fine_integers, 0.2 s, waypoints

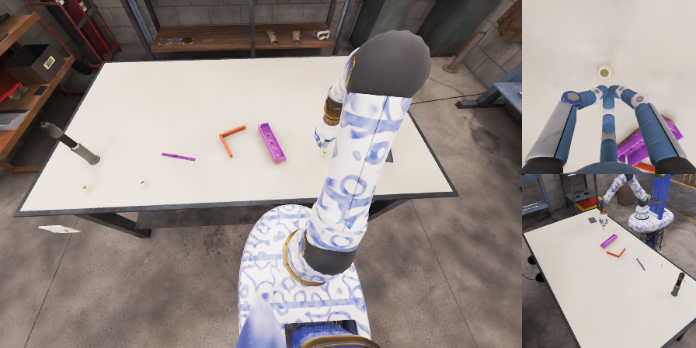R 476 -130 67, 3 -8 -100, -30 95 -9, 0, tips 0 -10 147, 7 3 148, -7 3 148. Base. Camera 5 148 701, 48 -2 -88, -5 -100 0
47582,-13004,6676,-4698,30892,-1318,44,0,-1022,14699,659,301,14768,-656,293,14772,0,0,0

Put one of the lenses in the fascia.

47637,-13110,6195,-4632,30868,-1354,0,0,-579,14672,399,260,14628,-400,255,14630,-1,0,0
